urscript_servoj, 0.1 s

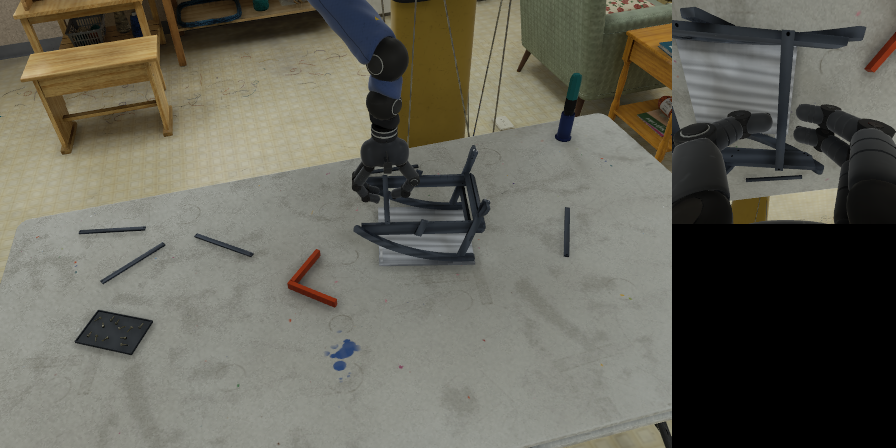R joints 97 47 -125 82 -61 8 -129, 827 -480 130, 1 0 -100, -25 -97 0, 26, tips 0 -25 159, 15 23 160, -15 23 160. Torso joints 823. Base. Camera 1898 -788 1038, -74 12 -66, 23 97 -7
servoj([1.6891, 0.8212, -2.1845, 1.4383, -1.0578, 0.1400, -2.2582])
rq_move(212)
set_thumb([0.000, -0.025, 0.159])
set_index([0.015, 0.023, 0.160])
set_middle([-0.015, 0.023, 0.160])
set_torso([0.823])
set_base([0.000, 0.000, 0.0000])

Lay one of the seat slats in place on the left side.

servoj([1.6856, 0.8217, -2.1841, 1.4383, -1.0534, 0.1361, -2.2581])
rq_move(211)
set_thumb([0.000, -0.026, 0.159])
